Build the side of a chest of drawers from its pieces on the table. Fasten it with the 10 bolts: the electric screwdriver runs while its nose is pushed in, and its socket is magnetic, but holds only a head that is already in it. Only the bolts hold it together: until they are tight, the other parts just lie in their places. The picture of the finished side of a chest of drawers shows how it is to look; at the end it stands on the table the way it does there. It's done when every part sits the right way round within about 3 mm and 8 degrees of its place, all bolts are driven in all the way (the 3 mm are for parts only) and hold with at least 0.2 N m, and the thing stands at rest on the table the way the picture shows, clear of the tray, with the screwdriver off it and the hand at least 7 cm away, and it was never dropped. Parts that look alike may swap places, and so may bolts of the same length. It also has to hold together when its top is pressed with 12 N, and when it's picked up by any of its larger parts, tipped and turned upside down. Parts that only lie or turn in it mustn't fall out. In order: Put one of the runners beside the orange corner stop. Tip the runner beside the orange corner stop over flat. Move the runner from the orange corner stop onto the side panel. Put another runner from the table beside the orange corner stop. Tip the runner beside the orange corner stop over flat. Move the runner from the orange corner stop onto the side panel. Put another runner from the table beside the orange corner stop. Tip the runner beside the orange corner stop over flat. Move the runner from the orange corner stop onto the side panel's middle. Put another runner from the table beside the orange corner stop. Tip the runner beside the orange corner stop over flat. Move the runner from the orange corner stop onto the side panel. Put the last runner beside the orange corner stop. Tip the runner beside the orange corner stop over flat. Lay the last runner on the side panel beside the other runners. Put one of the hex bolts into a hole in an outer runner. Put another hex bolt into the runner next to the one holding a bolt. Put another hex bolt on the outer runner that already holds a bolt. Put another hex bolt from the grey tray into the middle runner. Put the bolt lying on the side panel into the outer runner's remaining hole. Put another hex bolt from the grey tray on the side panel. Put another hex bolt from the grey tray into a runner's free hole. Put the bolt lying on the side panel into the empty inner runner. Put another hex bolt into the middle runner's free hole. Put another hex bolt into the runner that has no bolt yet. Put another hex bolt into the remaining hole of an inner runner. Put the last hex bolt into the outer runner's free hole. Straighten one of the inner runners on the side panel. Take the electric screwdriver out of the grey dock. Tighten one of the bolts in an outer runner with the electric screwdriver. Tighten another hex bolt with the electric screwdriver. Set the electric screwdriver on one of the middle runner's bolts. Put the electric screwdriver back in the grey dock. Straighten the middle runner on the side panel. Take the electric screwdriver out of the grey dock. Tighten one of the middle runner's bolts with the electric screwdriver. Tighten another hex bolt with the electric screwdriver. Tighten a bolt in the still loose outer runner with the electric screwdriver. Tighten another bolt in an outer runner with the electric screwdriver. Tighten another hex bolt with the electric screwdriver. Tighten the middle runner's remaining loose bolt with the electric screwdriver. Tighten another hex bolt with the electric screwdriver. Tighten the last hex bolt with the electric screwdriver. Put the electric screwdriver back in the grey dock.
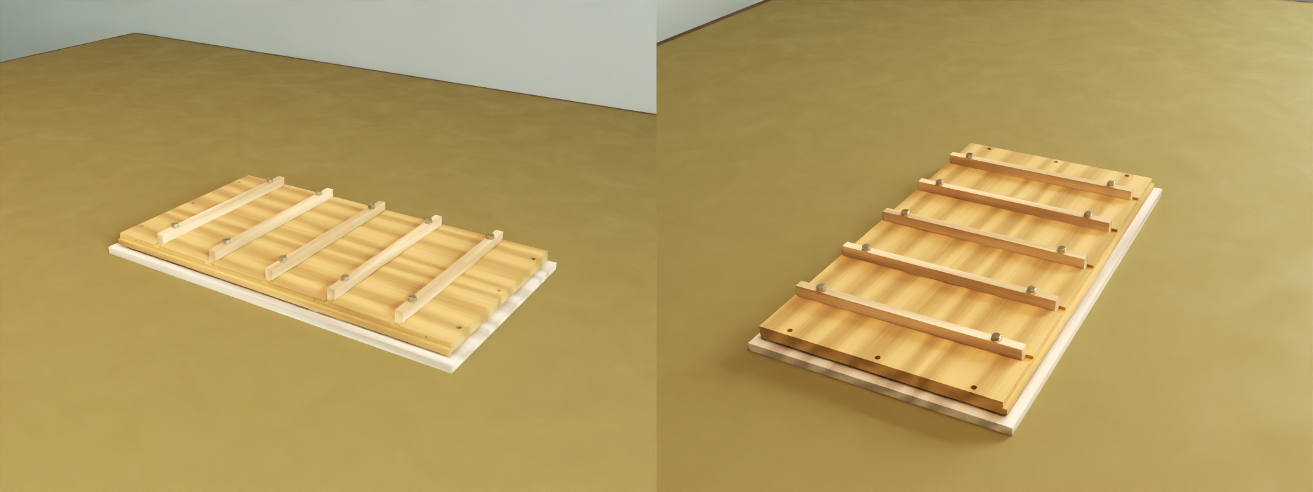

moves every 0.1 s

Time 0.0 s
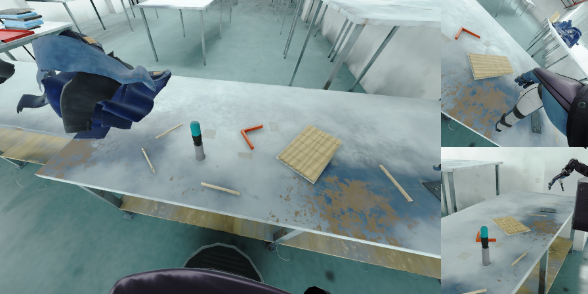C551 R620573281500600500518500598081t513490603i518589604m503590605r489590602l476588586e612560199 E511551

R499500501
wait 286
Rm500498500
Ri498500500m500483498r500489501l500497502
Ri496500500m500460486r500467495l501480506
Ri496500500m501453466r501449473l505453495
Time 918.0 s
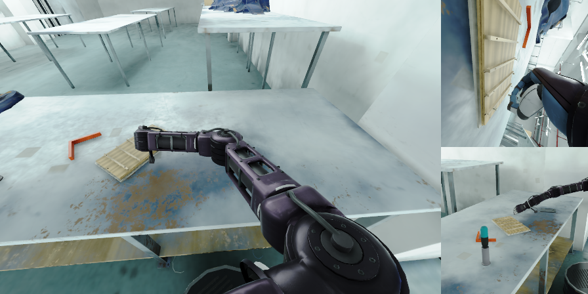C545 R425612378521557579403503523000t515534590i516544592m505536560r492534554l482533549e505577325 E466544

R498503512514498495500
R499504509511498496500
R499506507508498497500
R499505504505499499500
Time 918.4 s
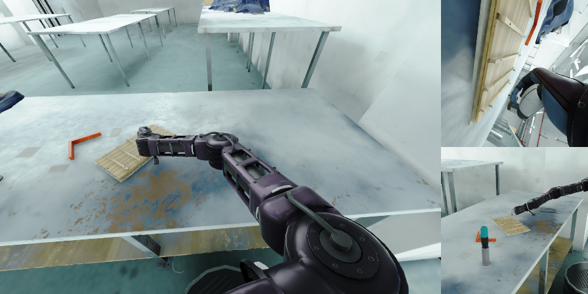C545 R425614382522545587402506521000t515534590i516544592m505536560r492534554l482533549e502579323 E466544

hold
hold
R500499499
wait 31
R499501499
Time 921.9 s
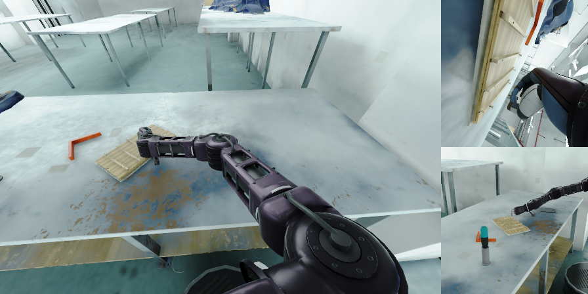C545 R425614382521544587402505521000t515534590i516544592m505536560r492534554l482533549e502580323 E466544

R499505499500500501500
R499509498500500502500
R499511498499500502500
R499511498499500502500
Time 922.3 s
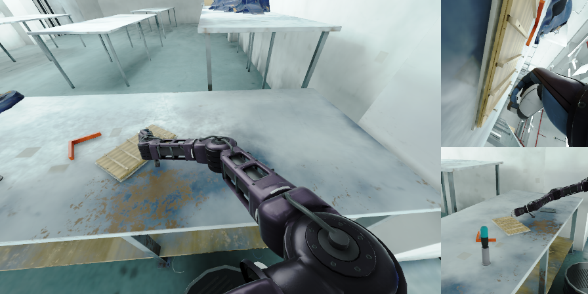C545 R424617382520544587402503521000t515534590i516544592m505536560r492534554l482533549e502582322 E466544

R499509498499500502500
R499507498500500502500
R499505498
R499503499
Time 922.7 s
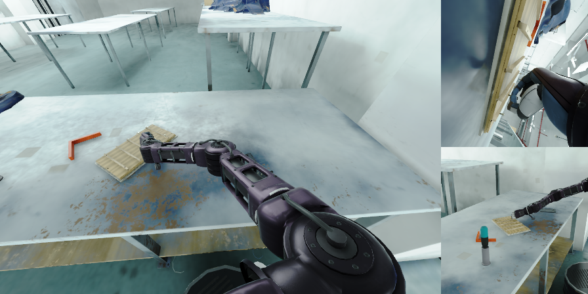C545 R424621382519546587402501521000t515534590i516544592m505536560r492534554l482533549e501584321 E466544

hold
R500500499
hold
hold
Ri500499499
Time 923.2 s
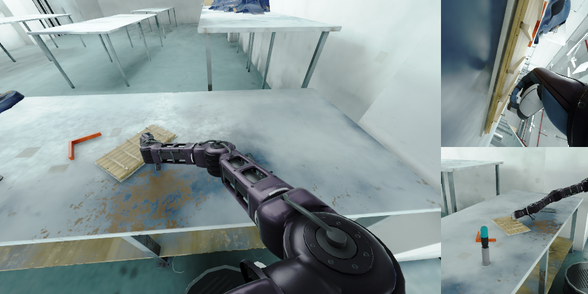C545 R424622382519546587402501521000t515534590i516544592m505536560r492534554l482533549e501584321 E466544

hold
hold
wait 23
R500499499
R501499499
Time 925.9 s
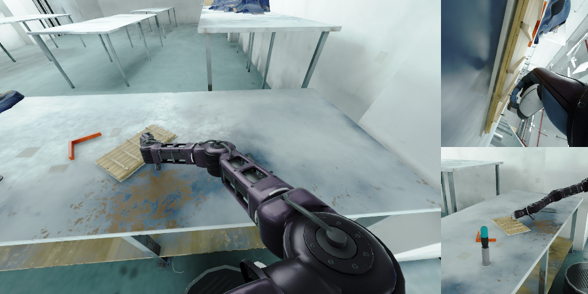C545 R424622382519546587402501521000t515534590i516544592m505536560r492534554l482533549e501584321 E466544

hold
hold
R500499499
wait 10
R500500499
R501501498
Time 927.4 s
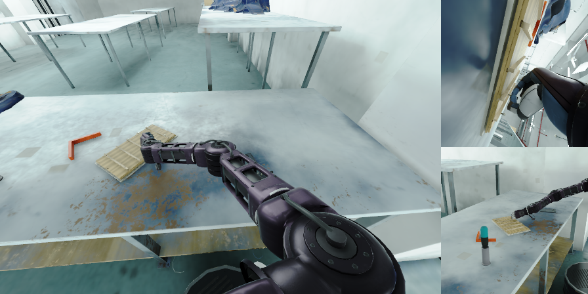C545 R424622382519546587402501521000t515534590i516544592m505536560r492534554l482533549e501584321 E466544

R501501498
hold
hold
hold
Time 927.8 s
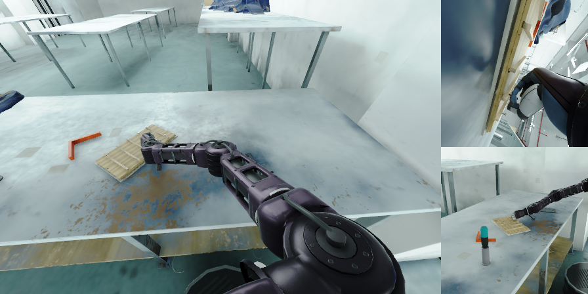C545 R425622382519546587402501521000t515534590i516544592m505536560r492534554l482533549e502584321 E466544

hold
hold
hold
hold
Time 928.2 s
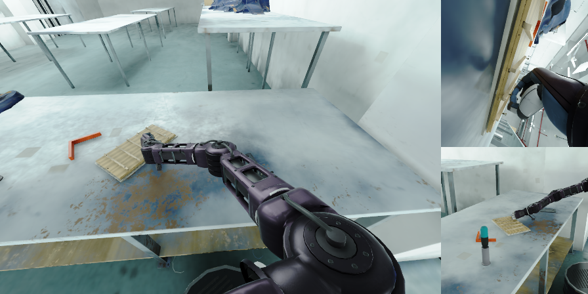C545 R425622382519546587402501521000t515534590i516544591m505536560r492534554l482533549e502584321 E466544

hold
hold
hold
hold
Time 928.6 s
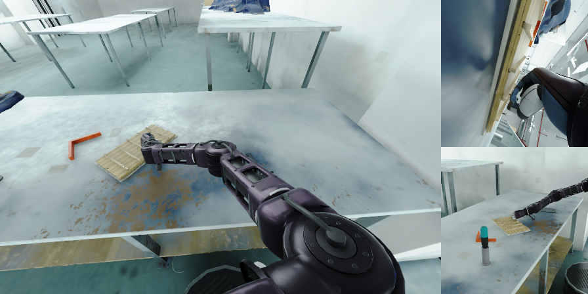C545 R425622382519546587402501521000t515534590i516544591m505536560r492534554l482533549e502584321 E466544

hold
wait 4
R500500499
hold
hold
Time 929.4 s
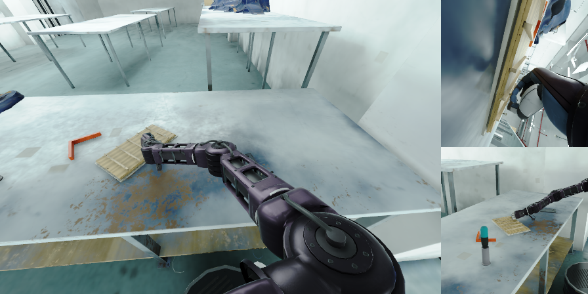C545 R425623382519546587402501521000t515534590i516544591m505536560r492534554l482533549e502585321 E466544

hold
hold
hold
hold
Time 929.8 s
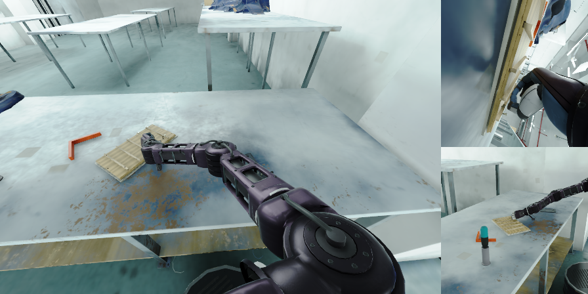C545 R425623382519546587402501521000t515534590i516543591m505536561r492534554l482533549e502585321 E466544

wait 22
R500498499
R500496498i500499500
R499492498r500500499l500500499
R499488499m500500499
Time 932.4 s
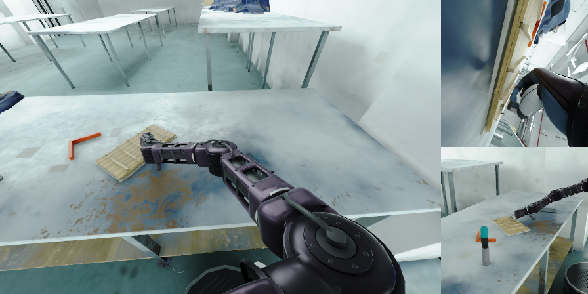C545 R425621382519546587402501521000t515534590i516543591m505536561r492534554l482533549e502584321 E466544

R500484499499500500500
R503482499496500501500
R506484498492501502500t500501500e509486509
R507490497488502504500
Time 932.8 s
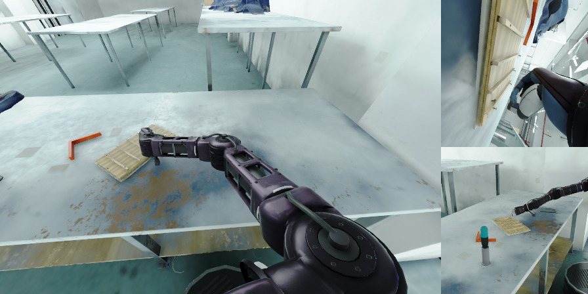C545 R426615382519551584402501522000t515534590i516543591m505536560r492534553l482533548e505580324 E466544

R508496495484502505500
R508498495483502505500t500501499
R509499496483502505500
R509499496482502505500
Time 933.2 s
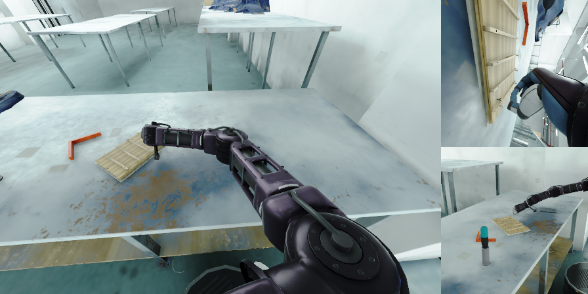C545 R429615380517570569403499524000t515534590i516543591m505536560r492534553l482533548e509577326 E466544

R509499496482502505500i500499500
R509499496482502506500
R509499496482502506500
R508500495482502505500
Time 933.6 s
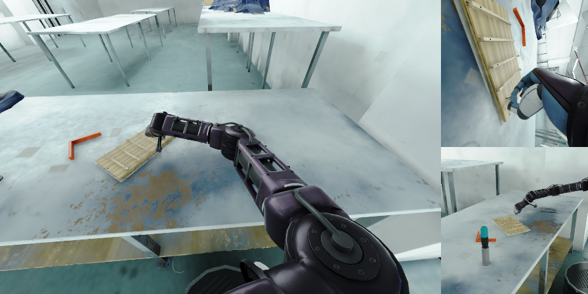C545 R433615378512587548404498528000t515534590i516543591m505536560r492534553l482533548e513576328 E466544

R508500495483502505500
R509500496483502505500
R509500497483502505500
R509499496482502505500
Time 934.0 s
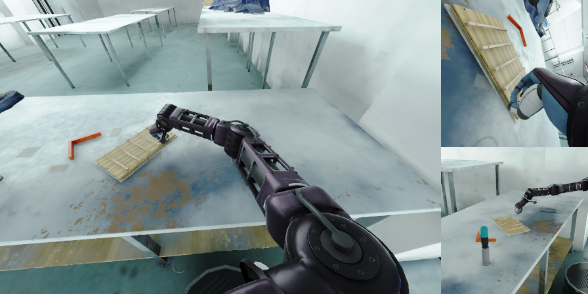C545 R436616376506597524405498531000t515534590i516542591m505536560r492534553l482533548e516575329 E466544

R509499496482502505500
R509499496482502506500
R509500496482502506500
R508500496482502506500
